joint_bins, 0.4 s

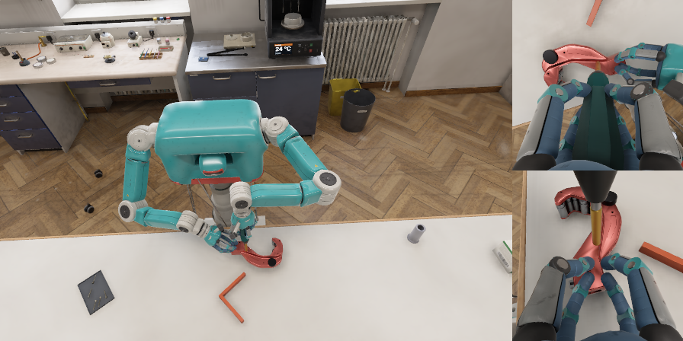R joints 33 21 -54 110 -136 51 -50, 373 74 823, 22 79 -57, 58 -57 -58, 16, tips 0 -14 123, 14 0 123, 0 15 123, -15 0 124. L joints 79 46 -61 116 -90 98 20, 386 129 961, 1 -1 -100, 42 -91 1, 25, tips 0 20 122, 19 0 123, 0 -19 123, -20 0 123. Torso joints 413. Base. Camera 956 196 1930, -67 -1 -74, 2 100 -4

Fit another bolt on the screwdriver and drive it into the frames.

128 128 128 128 128 128 128 32 128 128 128 128 128 128 128 128 128 128 128 128 137 129 135 126 139 135 129 21 128 128 128 128 128 128 129 129 127 128 128 128 128 128 128 128
